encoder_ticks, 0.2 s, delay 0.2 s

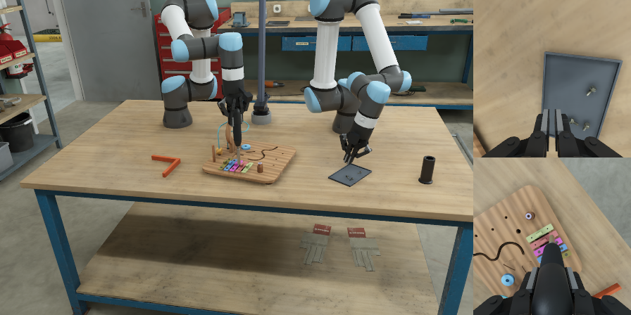R joints 28 20 84 104 90 161, 550 -3 236, 2 1 -100, 74 -68 1, 30. L joints -25 5 128 124 77 -55, 485 408 68, -6 -28 -96, 48 83 -27, 6. Camera 1915 318 796, -87 -21 -46, -21 98 -5
2370,2270,3000,3236,3068,3877,30,1765,2110,3507,3458,2923,1419,6

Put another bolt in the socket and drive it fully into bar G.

2369,2271,3005,3241,3068,3878,21,1804,2120,3531,3587,3048,1210,8
